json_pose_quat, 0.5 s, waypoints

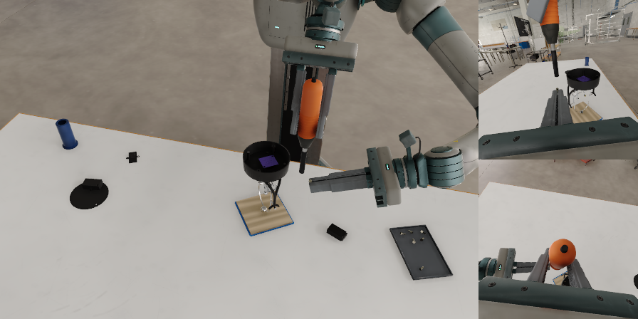R 649 90 1129, 57 0 -82, 0 -100 0, 36. L 633 122 969, 17 -95 -28, -98 -18 2, 2. Base. Camera 1274 125 1626, -71 -19 -68, -26 97 -1
{"right": {"position": [0.649, 0.090, 1.129], "rotation": [0.001, -0.954, 0.001, -0.299], "gripper": 0.036}, "left": {"position": [0.633, 0.122, 0.969], "rotation": [0.391, 0.619, -0.506, 0.455], "gripper": 0.002}, "base": [0.000, 0.000, 0.000]}

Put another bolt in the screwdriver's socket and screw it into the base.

{"right": {"position": [0.649, 0.090, 1.130], "gripper": 0.026}, "left": {"position": [0.636, 0.100, 0.980], "rotation": [0.388, 0.613, -0.510, 0.462], "gripper": 0.000}}
